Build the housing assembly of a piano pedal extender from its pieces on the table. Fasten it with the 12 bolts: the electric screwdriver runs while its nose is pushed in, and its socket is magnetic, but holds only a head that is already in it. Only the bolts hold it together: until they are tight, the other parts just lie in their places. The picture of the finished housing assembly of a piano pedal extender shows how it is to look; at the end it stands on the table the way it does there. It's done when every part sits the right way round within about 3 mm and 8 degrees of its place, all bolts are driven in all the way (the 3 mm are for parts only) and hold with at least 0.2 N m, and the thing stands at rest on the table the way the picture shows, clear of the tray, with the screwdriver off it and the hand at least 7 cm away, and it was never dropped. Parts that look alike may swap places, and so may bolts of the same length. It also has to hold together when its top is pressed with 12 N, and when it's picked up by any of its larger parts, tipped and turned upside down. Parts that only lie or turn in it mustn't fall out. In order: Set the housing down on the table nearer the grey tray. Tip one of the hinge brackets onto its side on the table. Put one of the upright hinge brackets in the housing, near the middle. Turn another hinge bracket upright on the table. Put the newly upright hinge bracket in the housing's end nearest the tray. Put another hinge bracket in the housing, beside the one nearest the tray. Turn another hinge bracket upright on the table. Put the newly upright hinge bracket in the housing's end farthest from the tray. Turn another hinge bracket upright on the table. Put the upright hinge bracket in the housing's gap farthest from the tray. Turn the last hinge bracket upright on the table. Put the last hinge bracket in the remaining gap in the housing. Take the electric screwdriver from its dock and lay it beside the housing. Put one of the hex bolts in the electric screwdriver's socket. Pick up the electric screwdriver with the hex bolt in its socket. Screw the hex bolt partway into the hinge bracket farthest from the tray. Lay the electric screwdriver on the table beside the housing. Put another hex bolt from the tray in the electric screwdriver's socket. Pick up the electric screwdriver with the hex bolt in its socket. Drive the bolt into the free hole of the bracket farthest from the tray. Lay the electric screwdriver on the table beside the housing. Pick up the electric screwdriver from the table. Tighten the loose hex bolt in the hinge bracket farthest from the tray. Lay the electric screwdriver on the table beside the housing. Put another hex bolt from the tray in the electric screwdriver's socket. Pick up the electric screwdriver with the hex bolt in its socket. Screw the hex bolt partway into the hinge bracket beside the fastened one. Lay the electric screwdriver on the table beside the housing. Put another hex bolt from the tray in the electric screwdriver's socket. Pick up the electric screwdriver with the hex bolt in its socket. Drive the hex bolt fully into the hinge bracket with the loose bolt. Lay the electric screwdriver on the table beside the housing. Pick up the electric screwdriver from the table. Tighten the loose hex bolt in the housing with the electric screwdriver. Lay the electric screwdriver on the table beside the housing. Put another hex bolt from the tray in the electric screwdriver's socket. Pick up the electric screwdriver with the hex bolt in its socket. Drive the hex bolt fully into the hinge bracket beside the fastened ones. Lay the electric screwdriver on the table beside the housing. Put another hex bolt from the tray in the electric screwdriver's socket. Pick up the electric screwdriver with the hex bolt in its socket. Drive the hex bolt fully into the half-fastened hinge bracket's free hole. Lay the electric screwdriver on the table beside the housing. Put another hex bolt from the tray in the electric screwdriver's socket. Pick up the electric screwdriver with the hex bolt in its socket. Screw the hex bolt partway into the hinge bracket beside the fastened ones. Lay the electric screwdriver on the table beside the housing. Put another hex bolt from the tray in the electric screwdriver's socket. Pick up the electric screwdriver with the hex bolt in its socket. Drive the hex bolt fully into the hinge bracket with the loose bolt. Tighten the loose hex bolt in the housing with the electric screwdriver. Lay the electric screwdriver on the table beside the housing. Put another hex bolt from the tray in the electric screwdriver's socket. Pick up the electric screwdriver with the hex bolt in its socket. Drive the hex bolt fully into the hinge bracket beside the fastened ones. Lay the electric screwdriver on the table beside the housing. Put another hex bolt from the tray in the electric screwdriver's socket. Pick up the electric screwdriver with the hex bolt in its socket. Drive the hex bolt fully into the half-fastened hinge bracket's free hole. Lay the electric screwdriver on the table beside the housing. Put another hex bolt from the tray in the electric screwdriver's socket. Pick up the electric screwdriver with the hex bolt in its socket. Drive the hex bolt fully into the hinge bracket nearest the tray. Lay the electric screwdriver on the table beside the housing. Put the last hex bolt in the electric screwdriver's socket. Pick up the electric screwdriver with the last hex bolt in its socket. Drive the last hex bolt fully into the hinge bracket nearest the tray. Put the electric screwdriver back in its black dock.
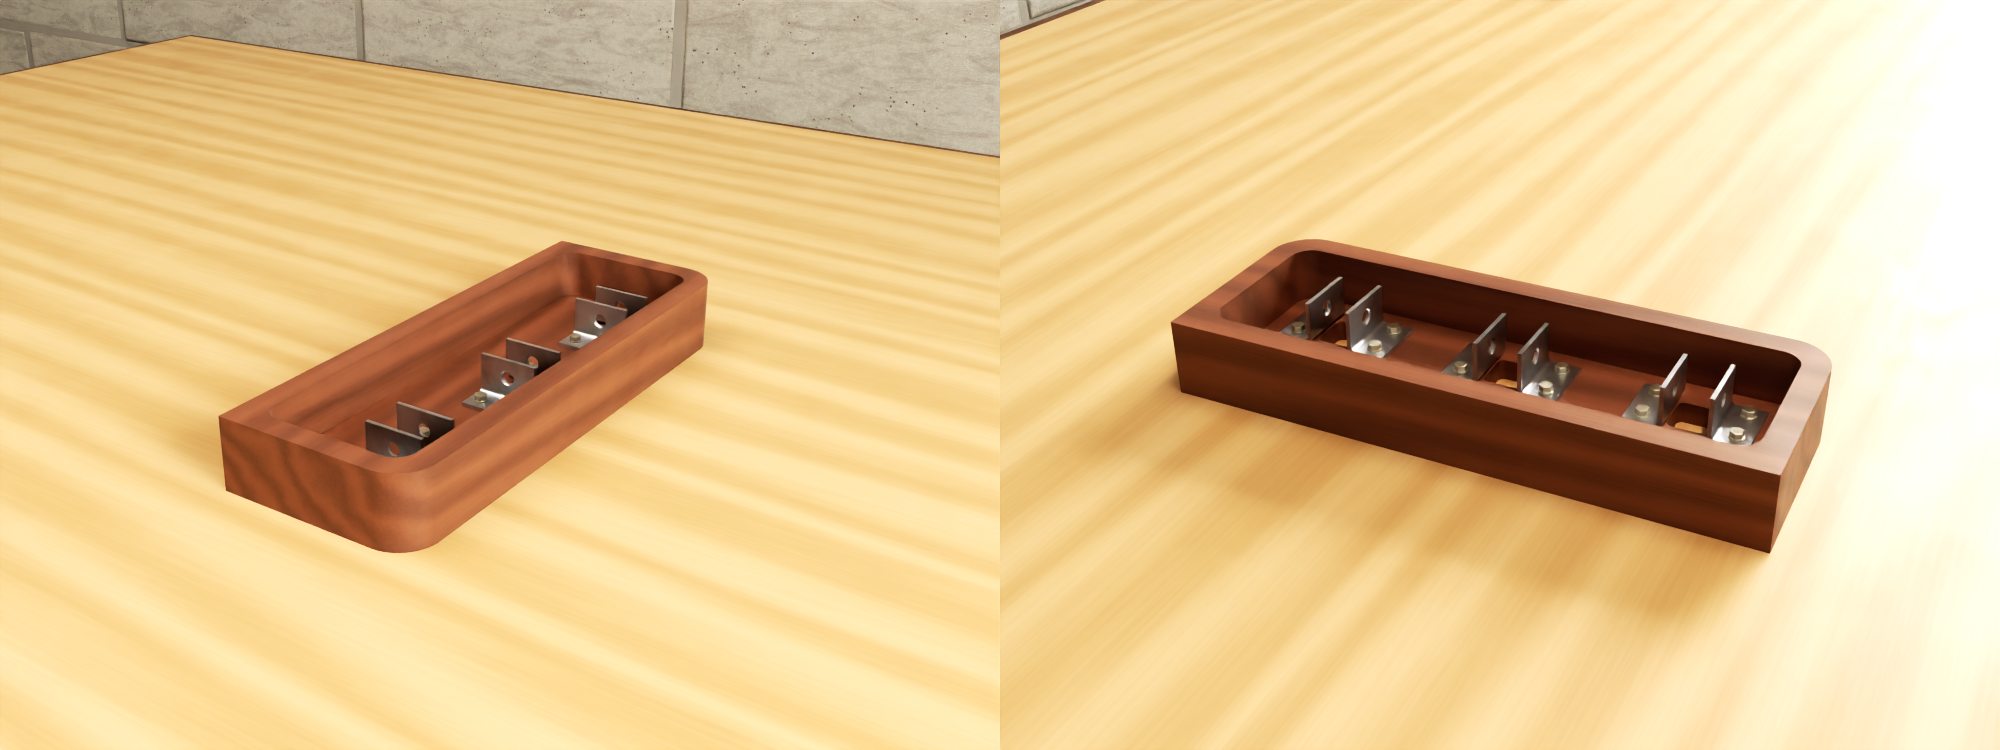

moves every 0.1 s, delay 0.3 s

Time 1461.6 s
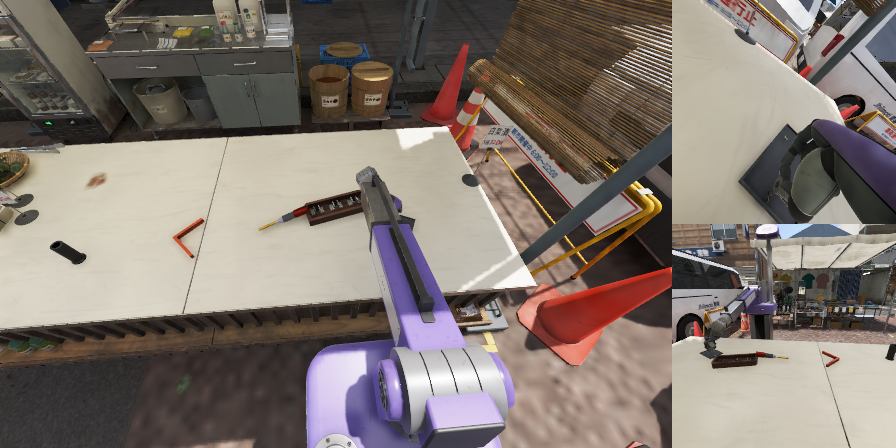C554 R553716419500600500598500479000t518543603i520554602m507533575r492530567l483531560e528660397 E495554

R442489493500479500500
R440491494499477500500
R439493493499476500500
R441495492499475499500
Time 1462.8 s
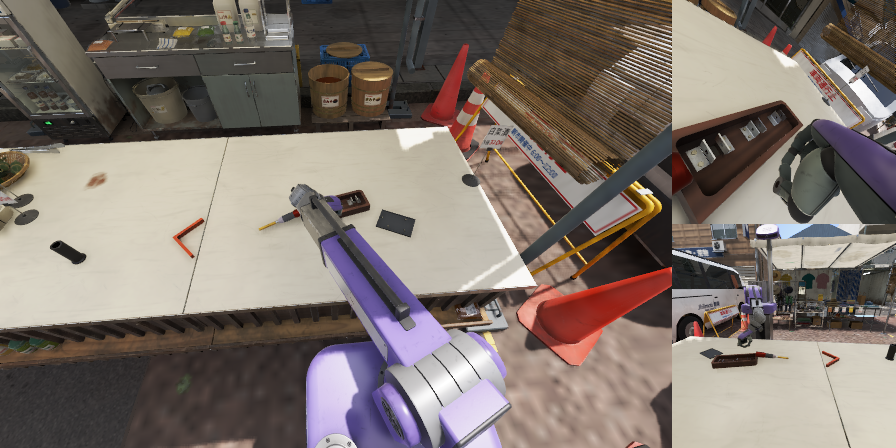C554 R490707410505600500577496564000t518543603i520554602m507533575r492530567l483531560e482652369 E495554

R440501491500471500500
R440502491500472500500
R443503491501473500500
R445504491501474500500
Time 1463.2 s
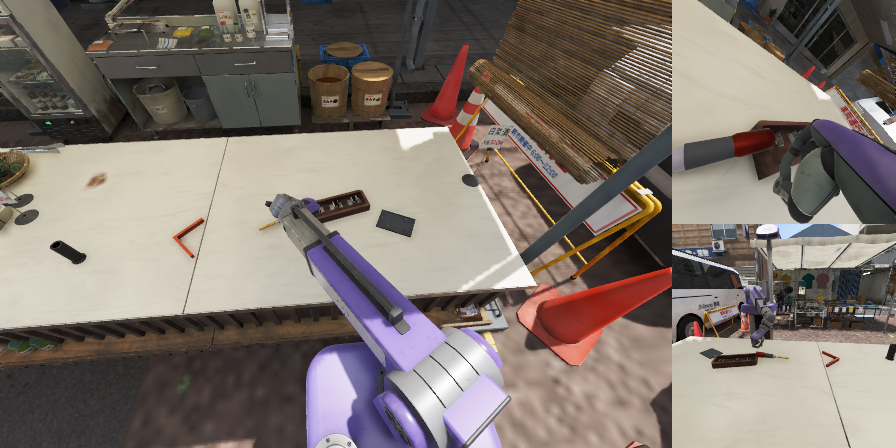C554 R468708407507600502547495588000t518543603i520554602m507533575r492530567l483531560e470652361 E495554

R446506491501475500500
R445509491501476500500
R445513491501478501500
R447517491501481501500
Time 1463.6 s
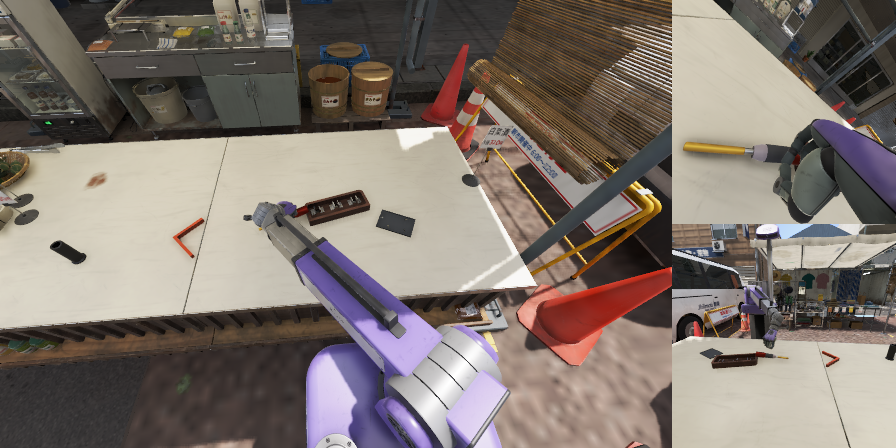C554 R446709404508600505513494599000t518543603i520554602m507533575r492530567l483531560e459654355 E495554

R452519493500484501500
R460520495500486501500
R473521498500490501500
R486523499500494501500
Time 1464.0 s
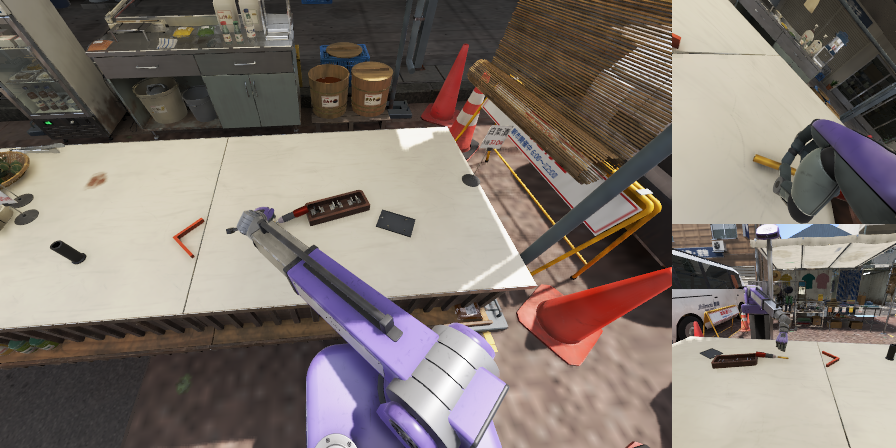C554 R425715401506599509486492599000t518543603i520554602m507533575r492530567l483531560e448658353 E495554

R495517500500497501500
R499507500
hold
hold
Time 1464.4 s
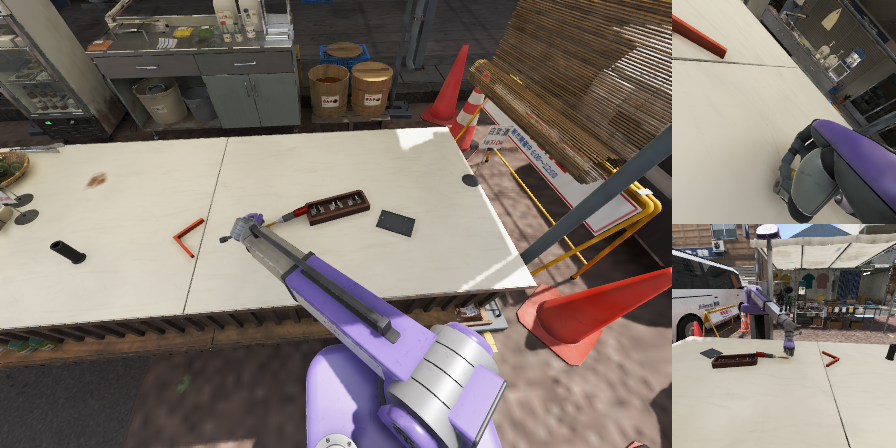C554 R415723400505599509474493596000t518543603i520554602m507533575r492530567l483531560e441666353 E495554

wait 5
R501499501t500502499
R502499504
R504500507500500499500
R505501506
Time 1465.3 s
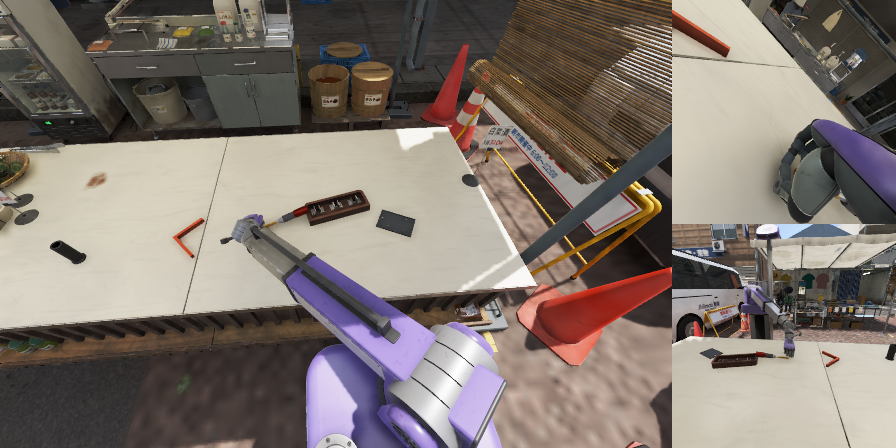C554 R415724400504599509473492596000t518543603i520554602m507533575r492530567l483531560e441667353 E495554

R505502504
R504502501
hold
R501498499
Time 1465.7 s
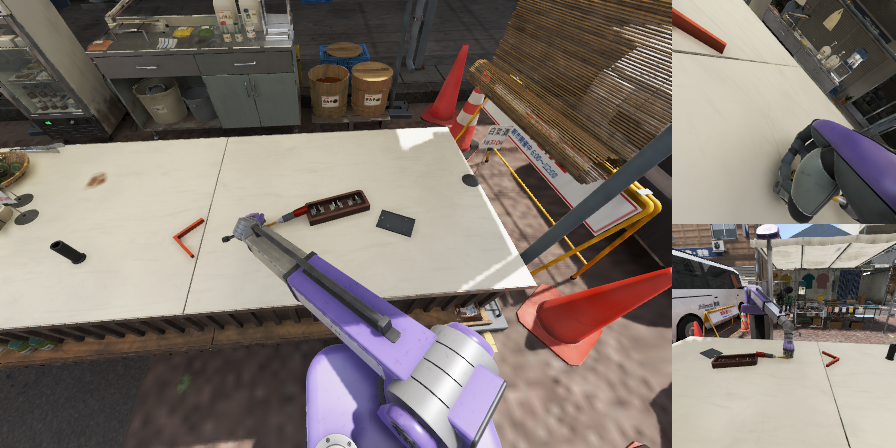C554 R416725402505599509473493596000t518543603i520554602m507533575r492530567l483531560e441668355 E495554

hold
R501498500
R501500500
R502500500
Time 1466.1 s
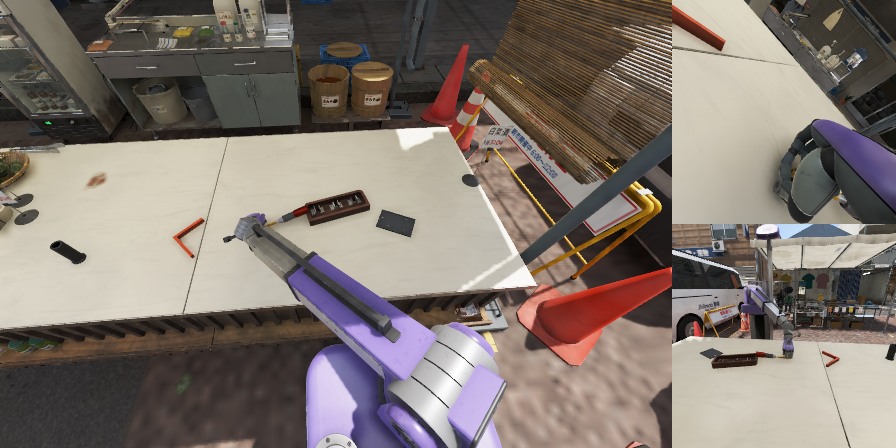C554 R417725403505599509473493596000t518543603i520554602m507533575r492530567l483531560e442668355 E495554

R503499500
hold
R503499501
hold
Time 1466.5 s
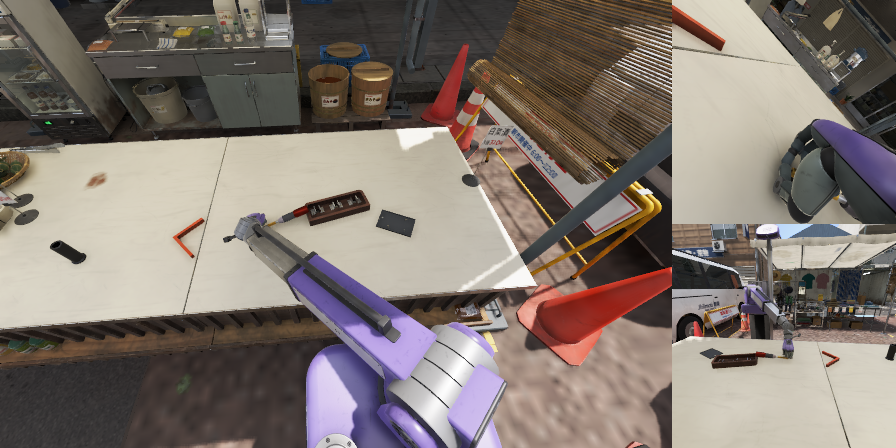C554 R417725403505599509473493596000t518543603i520554602m507533575r492530567l483531560e442668355 E495554

R502499501501499500500
R501499500501497500500
R501499500500494500500
R501499500500492500500
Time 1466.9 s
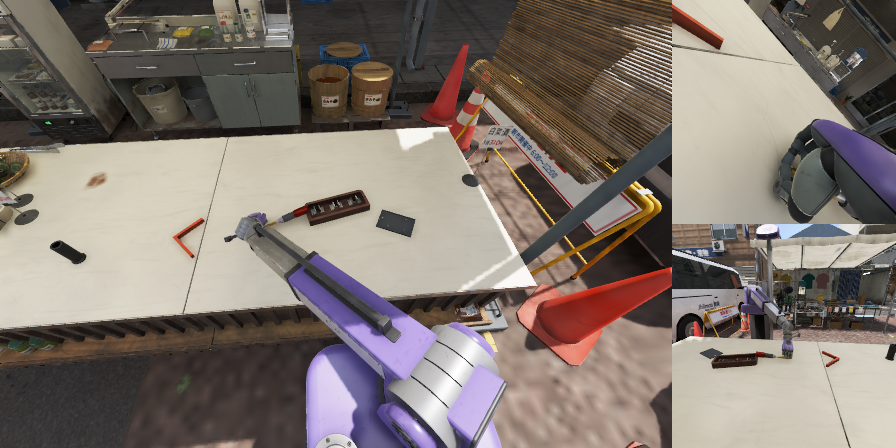C554 R418725403505599509473493596000t518542603i520554602m507533575r492530567l483531560e443668356 E495554

R502498500502492500500
R502498499503494500500
R502499499503496499500
R501499500503499498500
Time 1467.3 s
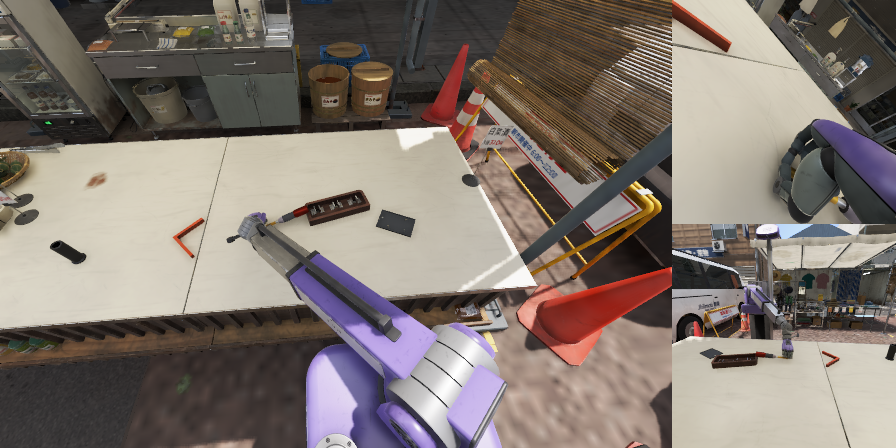C554 R418725403505599510466492594000t518542603i520554602m507533575r492530567l483531560e444668356 E495554

R501499500503500497500
R501499500499502495500
R501499500493503492500
R501499501489504490500
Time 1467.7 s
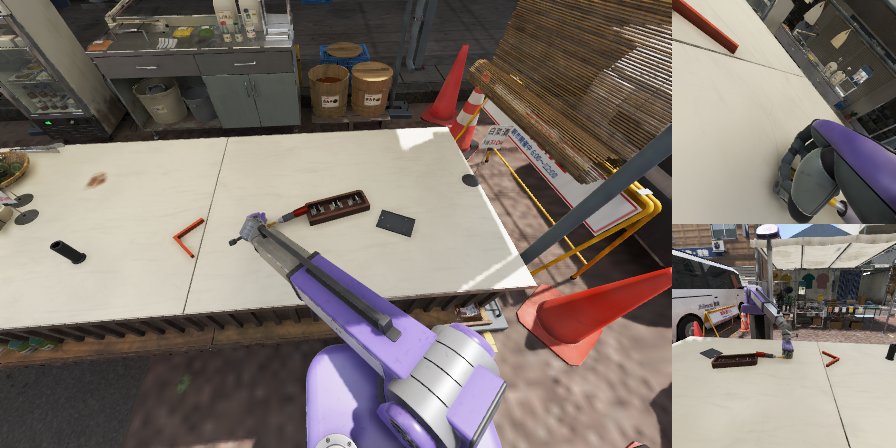C554 R418725403506599515462489592000t518542603i520554602m507533575r492530567l483531560e446669355 E495554

R501499501487503491500
R501498501486503492500
R501499501485503493500
R501498501485504494500
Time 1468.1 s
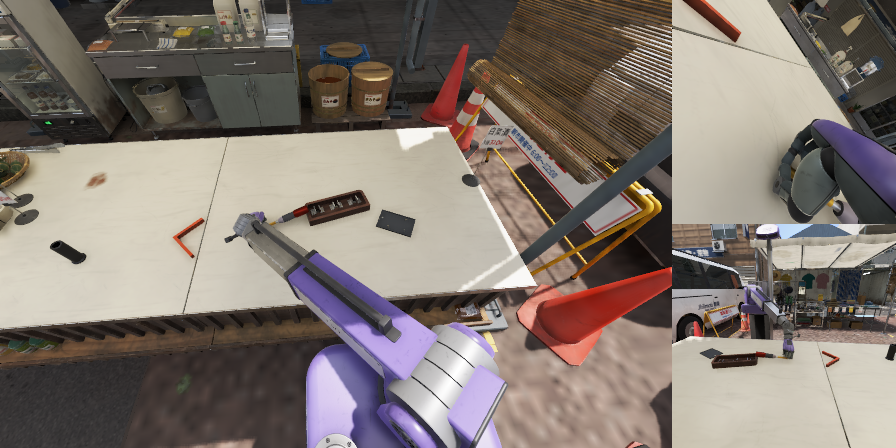C554 R418725403517598506464501593000t518542603i520554602m507533575r492530567l483531560e441667358 E495554

R501498501485504495500
R501498501486504495500
R501499501487503495500
R501499501491502496500
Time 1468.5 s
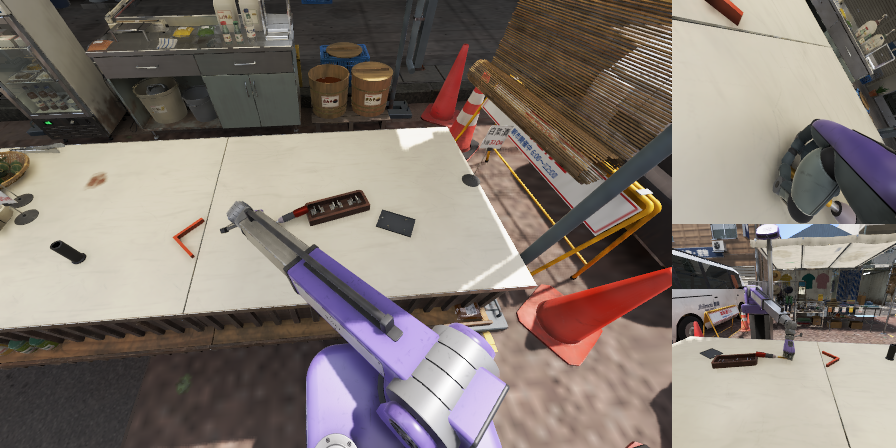C554 R419725403525596486469522593000t518542603i520554602m507533575r492530567l483531560e435663366 E495554

R501499500494501498500r500500499
R501499499502500503500t500501500i500499500
R501499498509499509500t500499500i500501500r499500500l499500500
R501498498512499512500r499500500l500500499
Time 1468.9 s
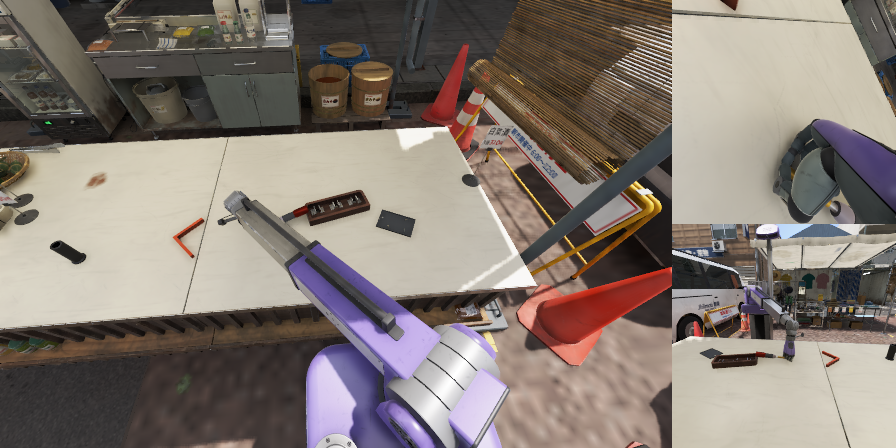C554 R419725403530591471474537589000t518542603i520554602m507533575r492530567l483531560e431661375 E495554

R501498498510499511500t500499500r500500499l501500500
R501499498508499510500t500498500i500502501r501500500l501500500
R500500498507499510500t500497500i499503501m500500502r500500502l500500502
R501499498509498511500t500494501i499506502m500500505r500500503
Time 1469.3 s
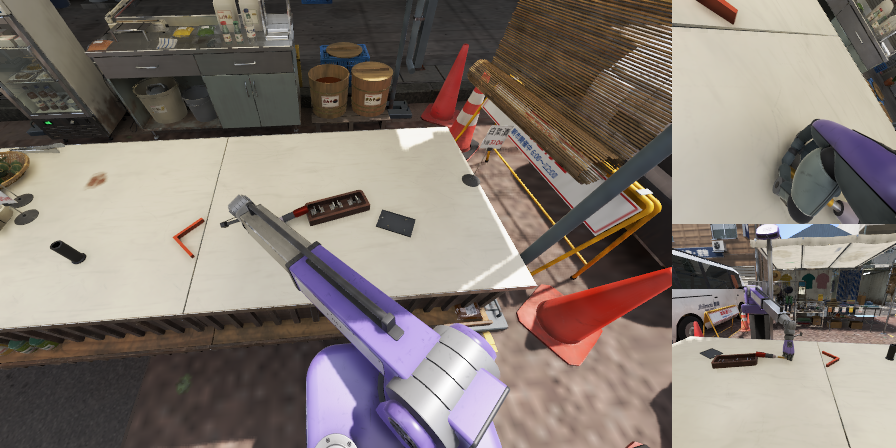C554 R419725403520596480470525592000t518542603i520554602m507533575r491530567l482531559e436662371 E495554

R501499498512497511500m500501506l500499506
R502499498510498509500m500500505r500501503l501500506
R501499498506499505500m500501504r500501503l500501504
Rr499501503l500501503
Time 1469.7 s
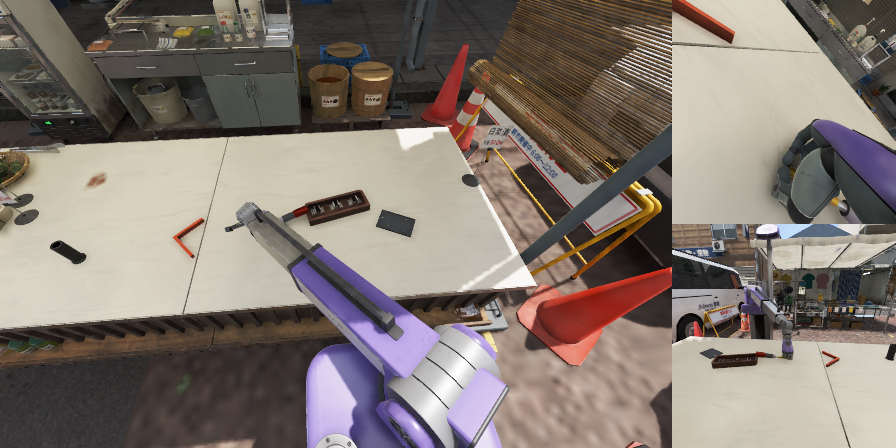C554 R418725403508599491466511593000t518538603i519558604m507533578r492530569l482531561e442664365 E495554

Rm499501503r499501503l500501502
Rm499501503l500501502
Rr500500502l500501502
Rm500501502r500500502l500501502
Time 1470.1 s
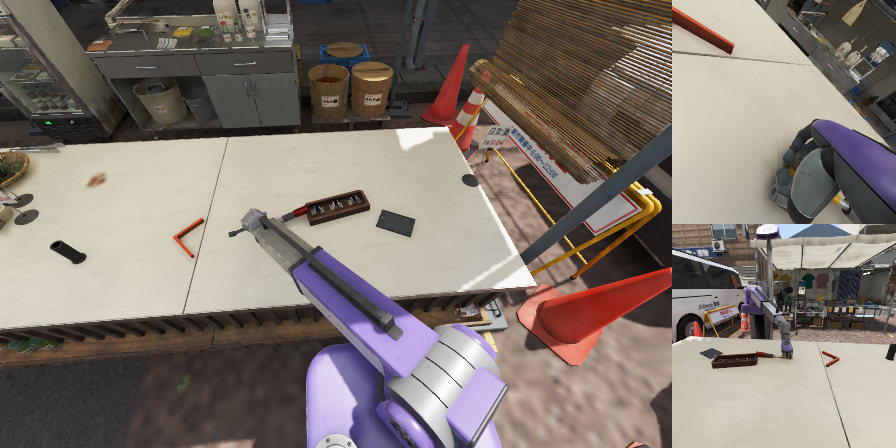C554 R418725403502600498464502593000t518535604i519560604m507534583r491531574l482531566e446666361 E495554

Rm500501501l501501502
hold
hold
Rl500500501
hold
Rl500500501
Rm500501501l500500501
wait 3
R500497499r500500501
R501493499
R503486499501500501500l501501501
R507480500501499502500
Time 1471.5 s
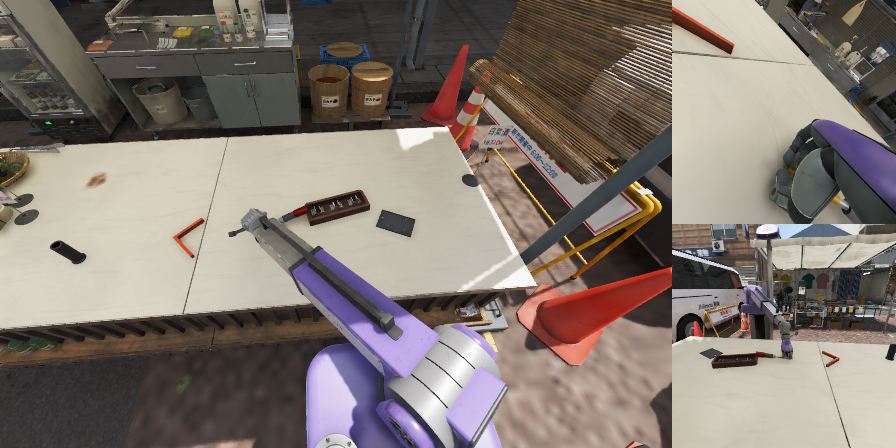C554 R418725403502600498464502593000t518535604i519561604m506536587r491531577l482532570e446666361 E495554

R513476502
R519474504r500500499
R524473506
R524476505
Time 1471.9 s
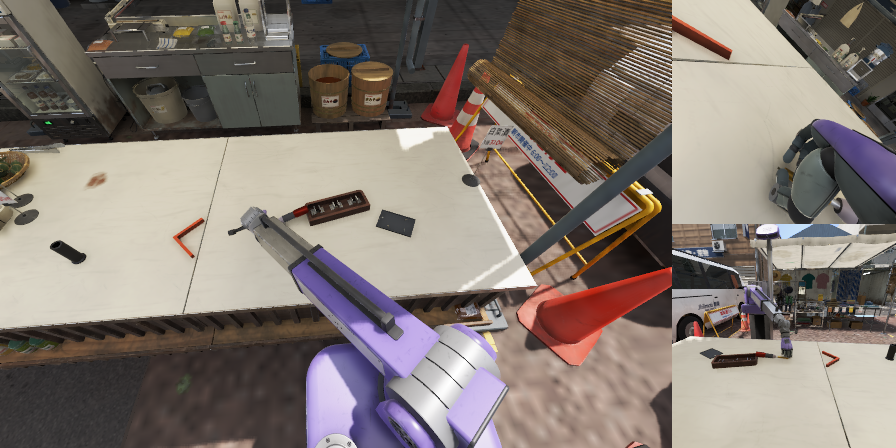C554 R419721402501600499464501593000t518535604i519561604m506536587r491531579l482532570e448662360 E495554

R522483505
R516490504
R509495502
R504498501
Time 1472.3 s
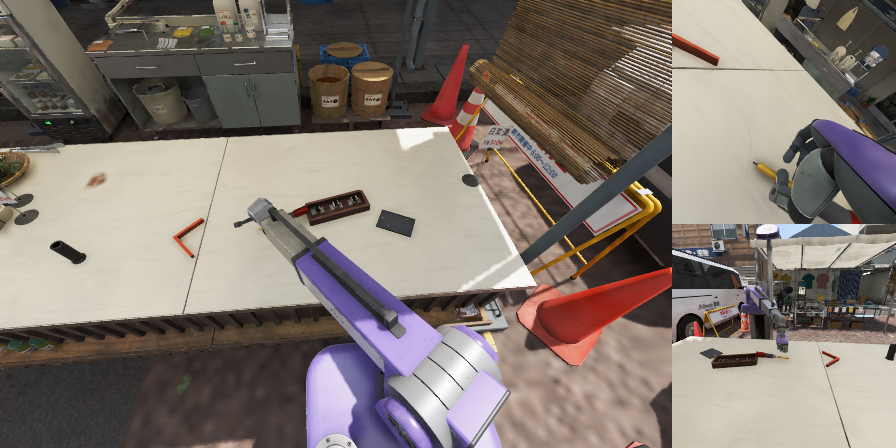C554 R426711404500600499463501593000t518535604i519561604m506536587r491532578l482533570e455654361 E495554

hold
hold
R501499499
hold
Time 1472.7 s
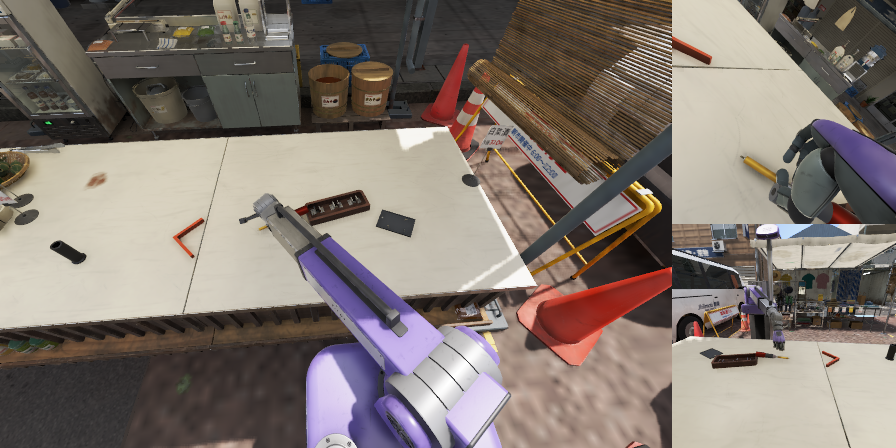C554 R430709406500600499463501593000t518535604i519561604m506536587r491532578l482533570e459652362 E495554

hold
hold
hold
hold
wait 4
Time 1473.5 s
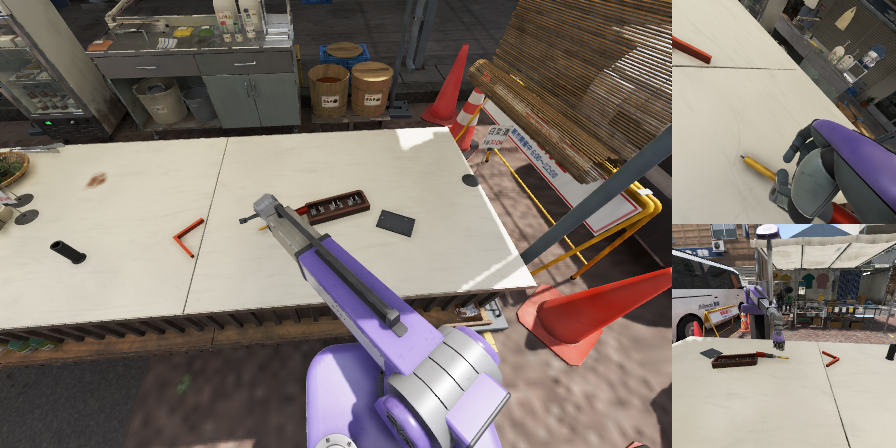C554 R430709405500600499463501593000t518535604i519561604m506536587r491532578l482533570e459652362 E495554

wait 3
Rt500498503i499503504m500501503
Rt500489510i498515513m499506514r499502510l500501502
Rt500474516i499530516m498530531r497518532l498506518
Rt498464515i500537510m497552534r495543542l492531534
Rt500468508i501528502m499560522r497560532l490557529
Rt500478502i504512499r499556512l491557513
Rt500489500i504505499m500522499r501530501l494541496
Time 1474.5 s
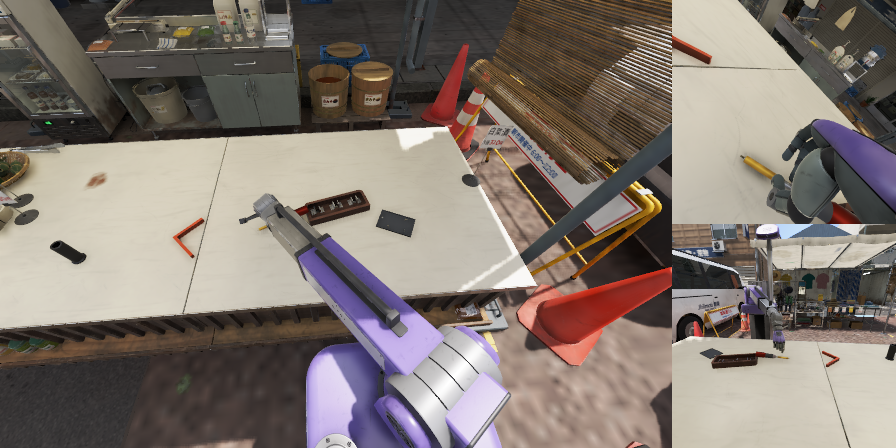C554 R430709405500600499463501593019t518525614i517575617m505543601r490534590l482533574e459652362 E495554

Rt498495500m500508499r501514498l500517495
Rr500508498l501506497
Rl502502499
R503498500500500502500t499502500i500499501m500498500r500502499l500502499
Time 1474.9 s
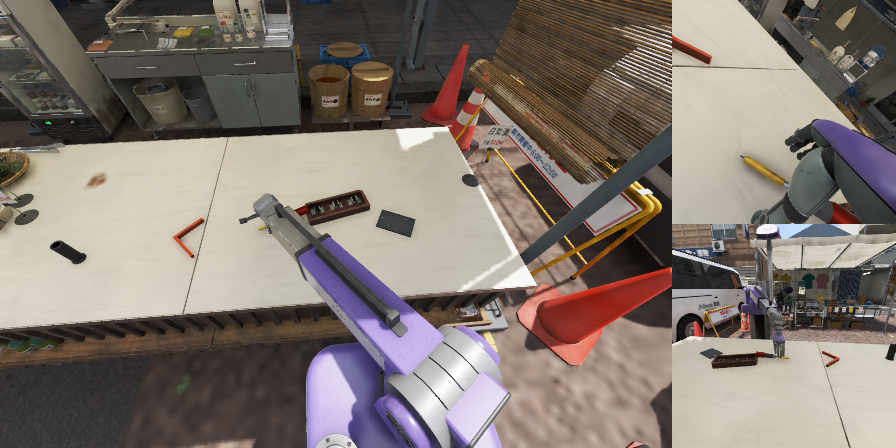C554 R430709405500600499463501593093t518492622i520601620m504602624r487598622l471593602e459652362 E495554

R510495502501498506500t500506500i500495502m500494500r500495499l500499501
R517492505501496510500t500509500i500492502m500491500r500491500l500496502
R521492507501494514500t500511500i500490503m500489500r500490500l500493503
R521495508501493516500t500511500i500490503m500489500r500490500l501492504
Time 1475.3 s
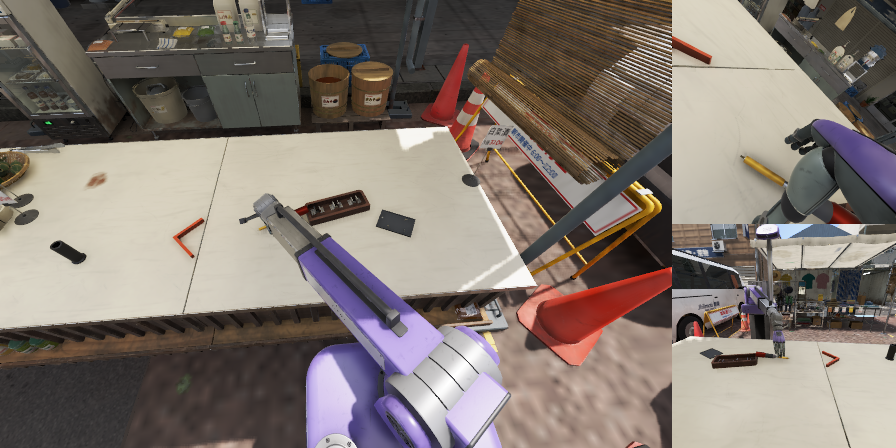C554 R430709406500600499463501593093t515490622i521603619m504605623r488605620l472600600e459652362 E495554

R520497507501493517500t500511500m500489500r500489500l500493503
R520498507500493517500t500511500i500492501m500489500r500490500
R520498507500493517500m500496500r500497500l500494502
R520499508499493517500i500495500m500496500r500496500l500496501
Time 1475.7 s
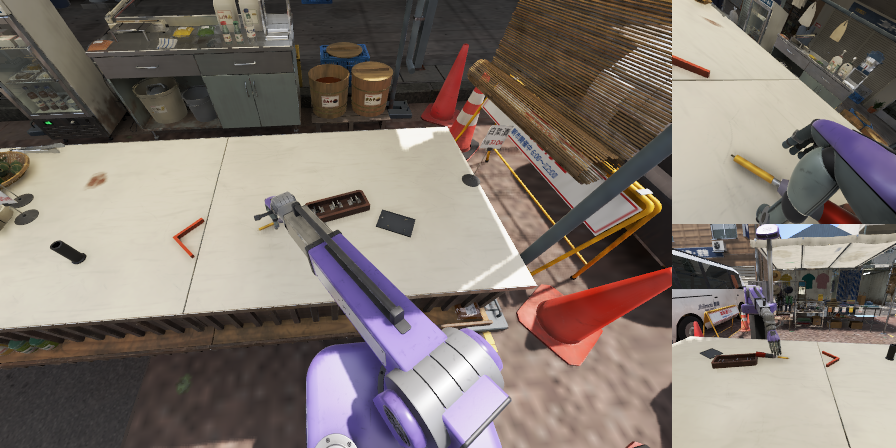C554 R436707408484599500457493590076t515502622i521593622m504593623r488594620l472593602e472653364 E495554

R521500508499493517500t499498500i500496500l500496501
R522502508499493517500t500499500
R521501509499494516500t500501500l500501500
R519500508499495513500i500498500m500498499l501499500
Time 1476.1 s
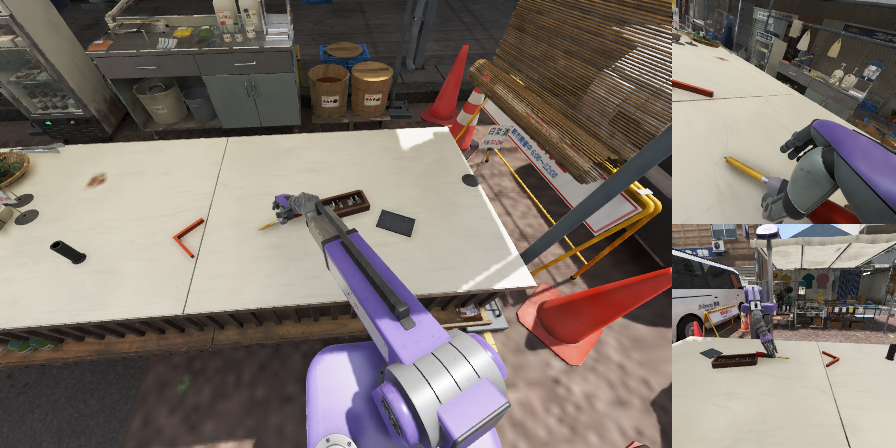C554 R442706411463593497452483586057t515512622i521585623m504584623r488586620l472586605e487658368 E495554

R512500505t500508499i499495500m500497499
R506499501500499503500t500512498i499493500m500496499
R501499499t500499500i500502500m500501500
hold
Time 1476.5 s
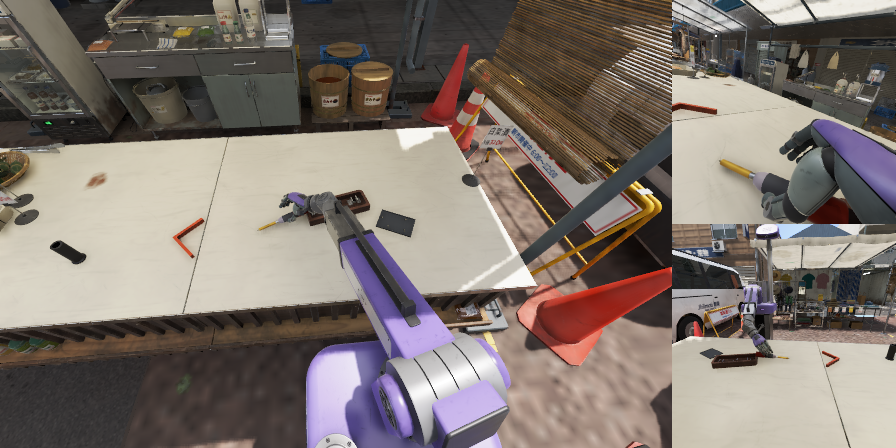C554 R449706414445583493449474582055t515512622i521582623m504582623r488583620l472586605e500665374 E495554

hold
hold
hold
hold
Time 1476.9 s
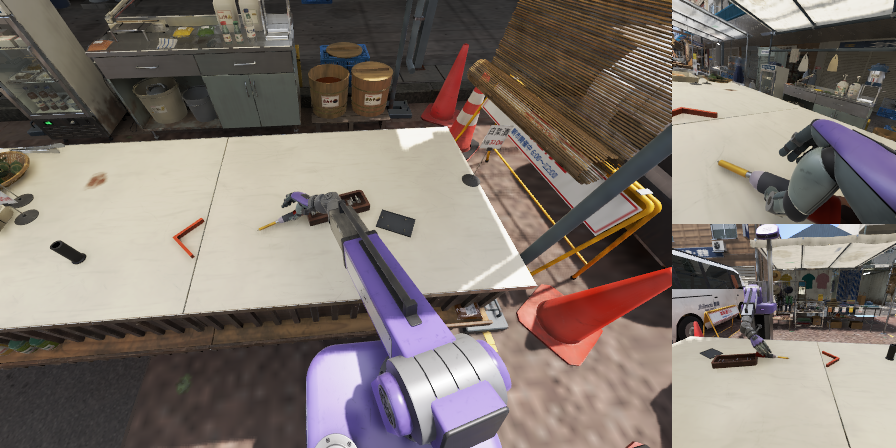C554 R450706414443582492449473582050t515516622i521580623m504581622r488583620l473584605e502666375 E495554

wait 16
R501500500
R502506499500501499500
R502513500500501498500
R501518501
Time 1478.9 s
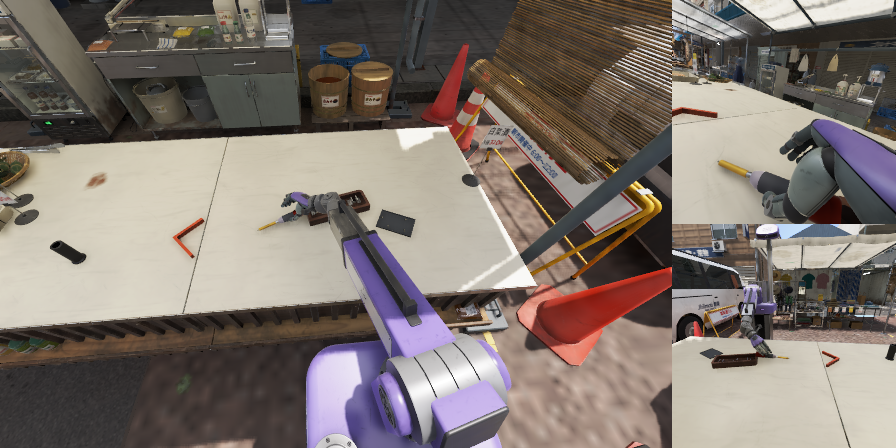C554 R450706414443582492449473582054t515513622i521582623m504582623r488583620l473584605e502666375 E495554

R499520503
R498518504
R498515503
R499510502
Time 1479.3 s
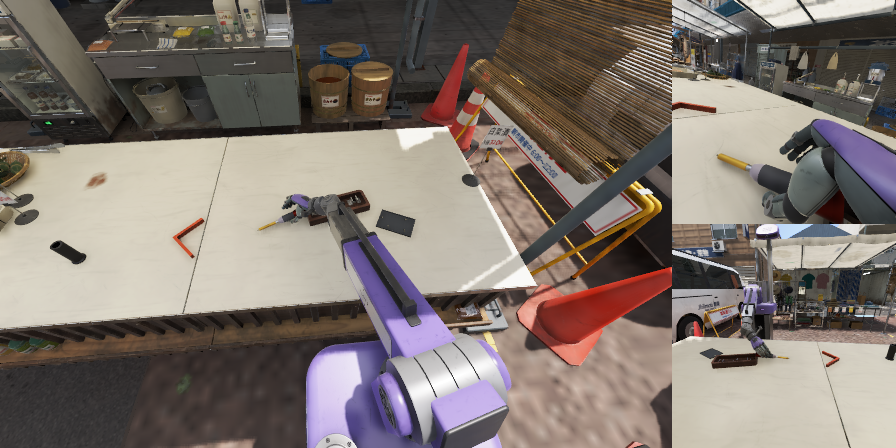C554 R450711415445583492449474582054t515513622i521582623m504582623r488583620l473584605e502669375 E495554

R500507501t500502500m500499500r500499500l499505499
Rt500505500i500496500m500496500r500496500l500502500
R501501500r500495500l500498501
Rm500495500r500495500l500493502
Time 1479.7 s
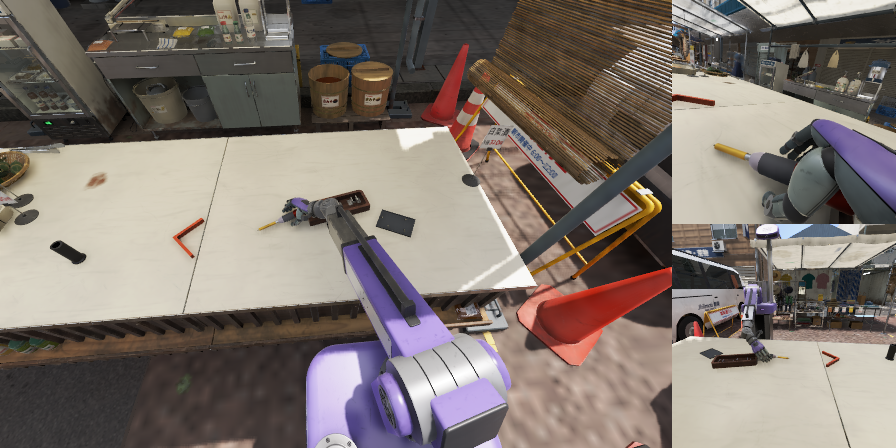C554 R449717416445583492449474582054t515513622i521582623m504582623r488583620l473584605e501674377 E495554

Ri500496500l500496501
Rl500495501
Ri500498500
Rt500497500i500499500
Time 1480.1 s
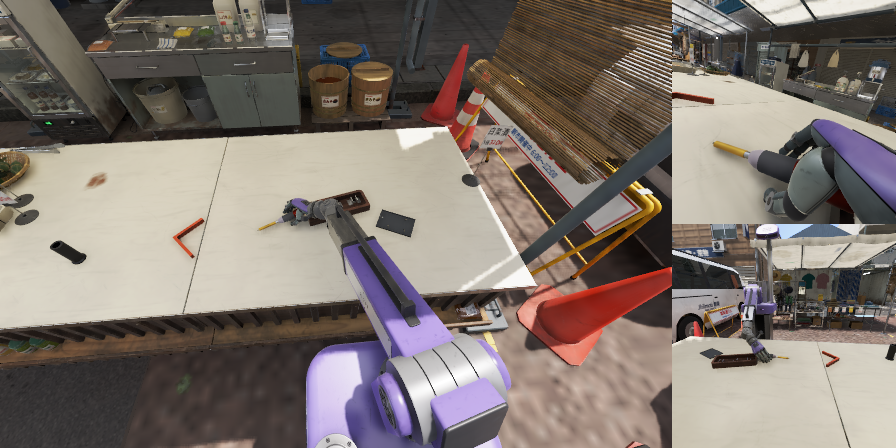C554 R449718416445583493449474582046t515517622i521579623m504578623r488579620l473583606e500675377 E495554

Rt500503499i500496500m500498500r500495500l500495501
Rt500509498i500492499m500496500r500493500l500494501
Rt501515497i500490499m500495500
Rt501514497i500491499m500495499
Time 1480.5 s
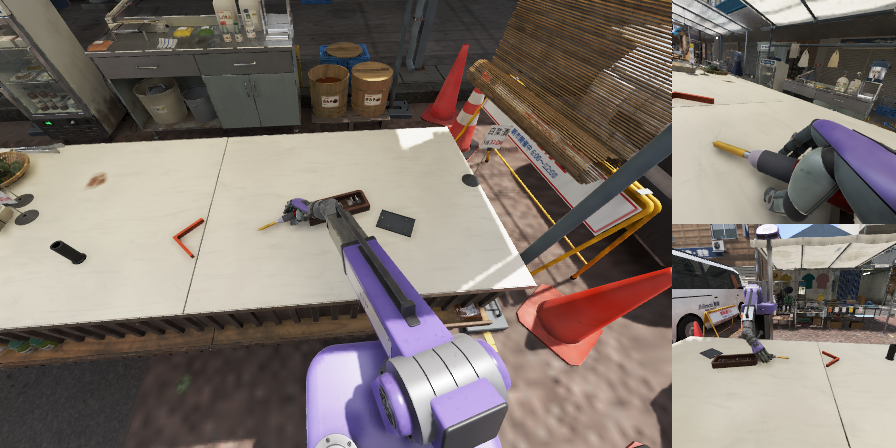C554 R449718416445584493449474582044t515517622i521576623m504576623r488577620l473579607e500675377 E495554

Rt501510498i500493499m500495499
Rt500507498i500495499m500495499r500494500l500493500
Rt500503500i500498500r500493500
Rt500507498i500496499m500497500l500494500
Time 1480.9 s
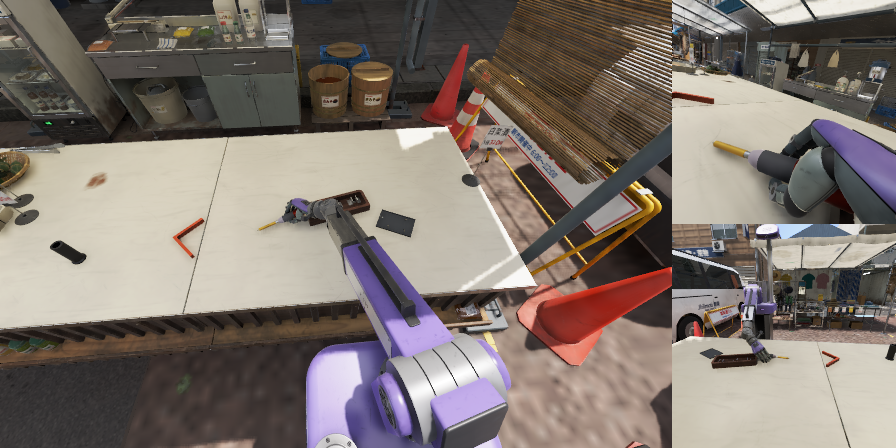C554 R449718416446584493449474582023t516530620i521565622m504570622r488570620l473573608e500675377 E495554

hold
Rt501508498i500494499m500497500r500497500l500497500
Rt501508498
Rm500498500
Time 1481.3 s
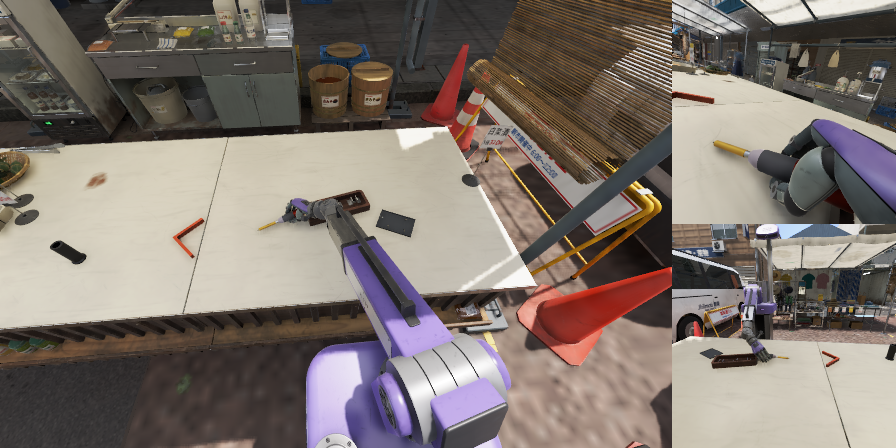C554 R449718416446584493449474582018t515532620i521563622m504565622r488564620l473566608e500675377 E495554

R500499500500500501500t501509498i499494499m500498500r500498500l499498500
Ri499493499m500498500l499498500
Rt501510497m500498500r500498500l500497500
Ri500492498m500498500r500498500
Rt502511497m500498500r500498500l500498500
Ri500492498l500498500
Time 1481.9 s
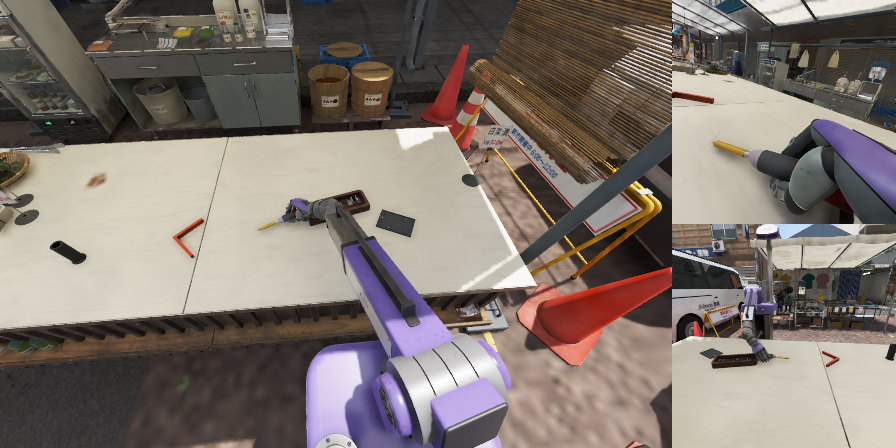C554 R449718416446584493449474582015t515532620i521562623m504562621r488560620l472562608e500675377 E495554

hold
Rt502511496i500492498m500499500r500499500
Rt502512496i500491498
Rm500499500r500499500
hold
